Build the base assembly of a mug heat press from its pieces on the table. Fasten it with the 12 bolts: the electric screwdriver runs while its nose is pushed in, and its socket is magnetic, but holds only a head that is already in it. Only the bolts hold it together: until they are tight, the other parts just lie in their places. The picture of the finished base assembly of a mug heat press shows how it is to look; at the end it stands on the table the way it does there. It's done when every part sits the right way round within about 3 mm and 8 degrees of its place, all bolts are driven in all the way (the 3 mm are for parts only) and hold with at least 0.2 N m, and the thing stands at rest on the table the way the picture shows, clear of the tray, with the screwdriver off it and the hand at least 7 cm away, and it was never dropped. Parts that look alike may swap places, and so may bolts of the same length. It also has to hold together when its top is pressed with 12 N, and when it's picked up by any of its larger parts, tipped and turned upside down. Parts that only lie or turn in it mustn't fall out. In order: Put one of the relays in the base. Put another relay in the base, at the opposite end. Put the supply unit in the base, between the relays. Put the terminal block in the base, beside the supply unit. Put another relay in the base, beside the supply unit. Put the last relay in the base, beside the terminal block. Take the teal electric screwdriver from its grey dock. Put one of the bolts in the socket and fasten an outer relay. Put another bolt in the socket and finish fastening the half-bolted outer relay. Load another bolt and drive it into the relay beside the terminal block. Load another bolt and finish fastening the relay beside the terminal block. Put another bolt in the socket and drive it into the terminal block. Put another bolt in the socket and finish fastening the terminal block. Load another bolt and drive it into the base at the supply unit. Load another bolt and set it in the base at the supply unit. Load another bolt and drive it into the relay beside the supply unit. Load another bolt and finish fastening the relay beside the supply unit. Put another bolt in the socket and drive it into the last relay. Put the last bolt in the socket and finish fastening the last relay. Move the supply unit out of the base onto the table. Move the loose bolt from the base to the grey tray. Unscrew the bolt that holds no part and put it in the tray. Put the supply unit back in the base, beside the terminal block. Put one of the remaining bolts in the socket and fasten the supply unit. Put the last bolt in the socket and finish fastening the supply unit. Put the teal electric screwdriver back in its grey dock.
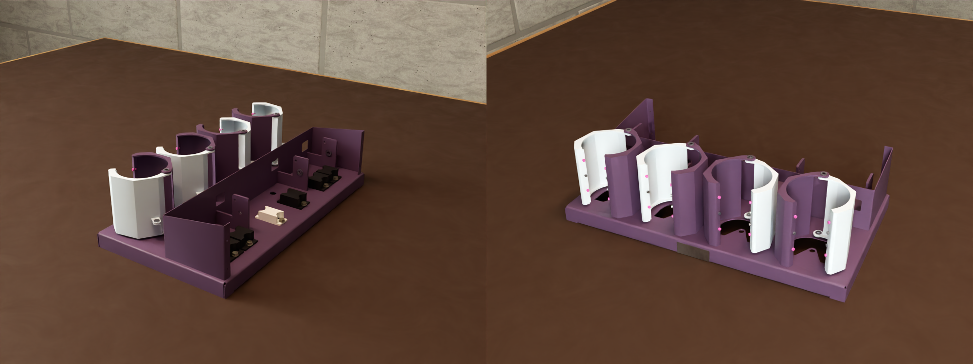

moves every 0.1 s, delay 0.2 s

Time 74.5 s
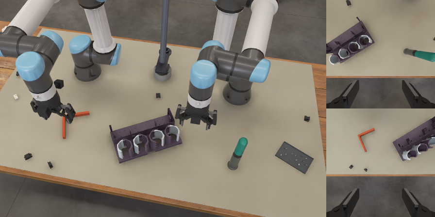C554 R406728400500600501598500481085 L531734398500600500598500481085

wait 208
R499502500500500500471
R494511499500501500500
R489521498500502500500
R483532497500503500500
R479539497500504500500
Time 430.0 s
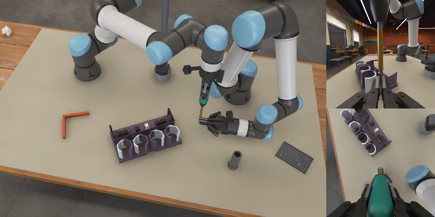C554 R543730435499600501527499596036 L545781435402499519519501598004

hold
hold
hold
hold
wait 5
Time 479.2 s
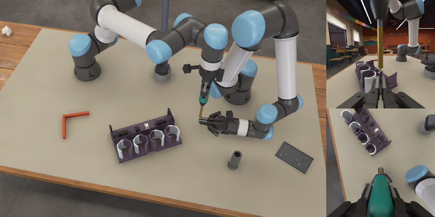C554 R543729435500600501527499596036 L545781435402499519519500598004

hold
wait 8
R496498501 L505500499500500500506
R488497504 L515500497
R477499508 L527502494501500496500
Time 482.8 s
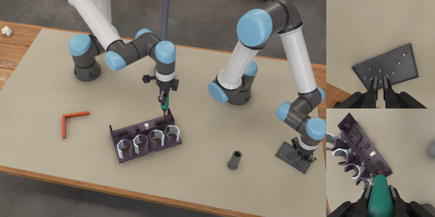C554 R503760450500600501527499596036 L656805404518598510453500588010

hold
hold
hold
hold
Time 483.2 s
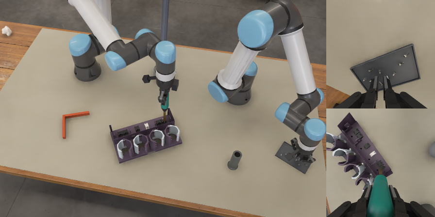C554 R503760450500600501527499596036 L656806404518598510453500588010

hold
hold
hold
hold
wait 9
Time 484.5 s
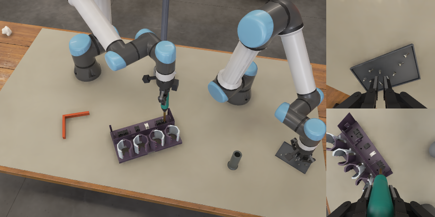C554 R503760450500600501527499596036 L656806404518598510453500588010

hold
hold
hold
hold
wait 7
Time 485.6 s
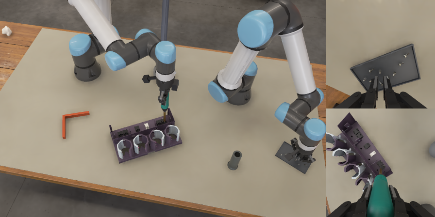C554 R503760450500600501527499596036 L656806404518598510453500588010

hold
R500500500 L500502500
R500503500 L501505499
R500505500 L501506499
R500505500 L500506499
L500505500
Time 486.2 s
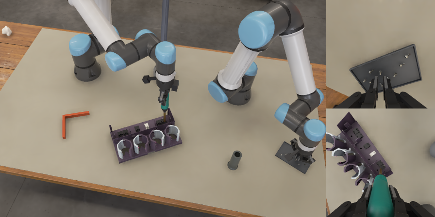C554 R503762450500600501527499596036 L657807404518598510453500588010

R499501500 L500503500
L500501500
R500500501 L499501500
R501499501 L500502500
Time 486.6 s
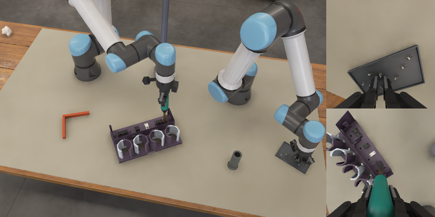C554 R503763450500600501527499596036 L656809404518598510453500588010

R502499500
R502499499
R500499498 L500501500
R498499499
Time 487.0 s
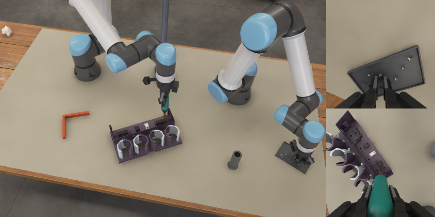C554 R504763450499600501527500596036 L656809404518598510453500588010

R498499501
R500499502
R501499502
R502500500
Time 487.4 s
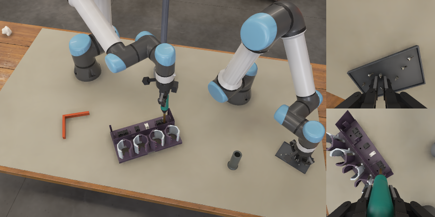C554 R503763450500600501527499596036 L656809404518598510453500588010

hold
R500499498
R498499499
R498499500
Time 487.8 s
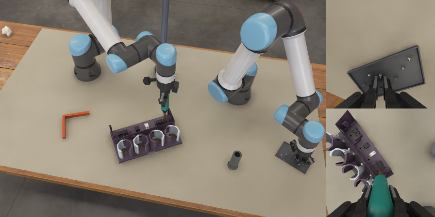C554 R504764450499600501527500596036 L656809404518598510453500588010

R499499502
hold
R501500500
hold
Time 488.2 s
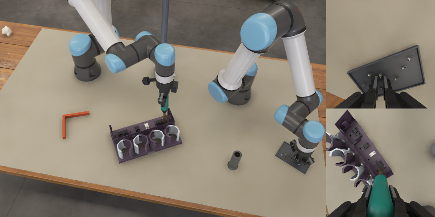C554 R503764450500600501527499596036 L656809404518598510453500588010

hold
R500499500
hold
hold
hold
